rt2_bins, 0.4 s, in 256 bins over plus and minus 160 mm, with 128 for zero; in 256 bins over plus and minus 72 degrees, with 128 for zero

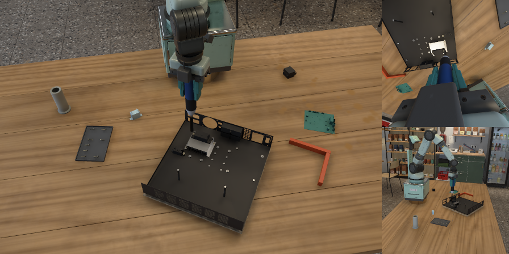R 379 -76 241, -1 0 -100, -53 -85 0, 32. Camera 1050 -164 892, -64 8 -76, 15 99 -2

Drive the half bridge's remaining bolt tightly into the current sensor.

0 129 131 122 128 128 128 194
